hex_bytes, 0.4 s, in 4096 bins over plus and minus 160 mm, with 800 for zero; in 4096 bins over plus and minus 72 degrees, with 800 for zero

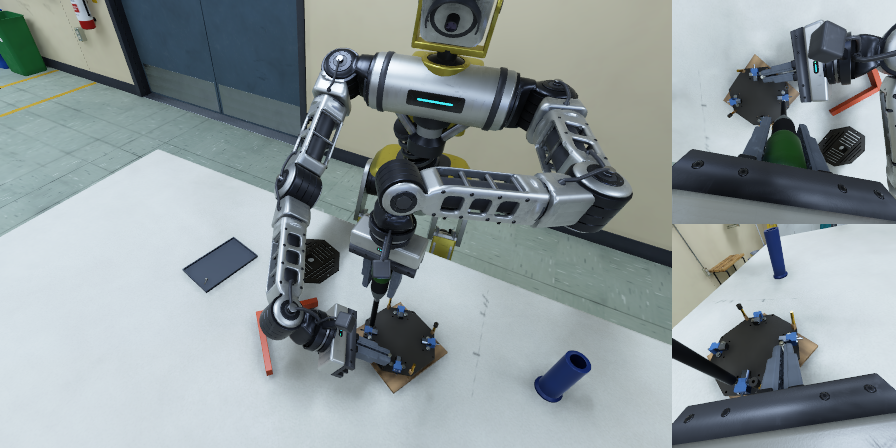R 109 621 310, 87 49 -7, -7 0 -100, 3. L 95 492 377, -1 100 -2, -88 0 48, 36. Base. Camera 658, 3 68 73, 100 -4 0

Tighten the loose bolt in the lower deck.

800800800800800800F4080B80483E800800800C24800800800
